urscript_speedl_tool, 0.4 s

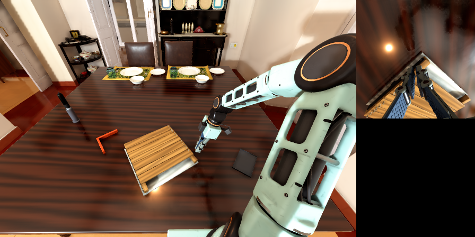R 108 598 451, -28 96 -6, 4 -5 -100, 6. Base. Camera 688, 0 66 76, 100 0 0

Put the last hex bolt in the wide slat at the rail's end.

speedl(in_tool([-0.031, -0.003, 0.048, 0.08, -0.18, -0.08]), a=5)
rq_move(246)
set_base([0.000, 0.000, 0.000])
